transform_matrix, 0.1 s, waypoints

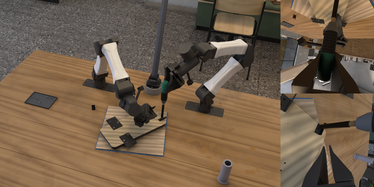R 282 86 86, -24 69 -68, -12 68 73, 10. L 227 120 212, 58 -63 -52, 73 68 0, 30. Camera 1355 363 1150, -73 -24 -64, -32 95 1
right matrix: -0.963 -0.122 -0.241 0.282 -0.258 0.678 0.689 0.086 0.079 0.725 -0.684 0.086; gripper: 0.010
left matrix: -0.355 0.734 0.579 0.227 0.379 0.679 -0.629 0.120 -0.855 -0.004 -0.519 0.212; gripper: 0.030

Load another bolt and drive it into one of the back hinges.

right matrix: -0.963 -0.121 -0.241 0.282 -0.258 0.678 0.688 0.085 0.080 0.725 -0.684 0.086
left matrix: -0.351 0.728 0.589 0.230 0.368 0.686 -0.628 0.122 -0.861 -0.004 -0.508 0.212; gripper: 0.020
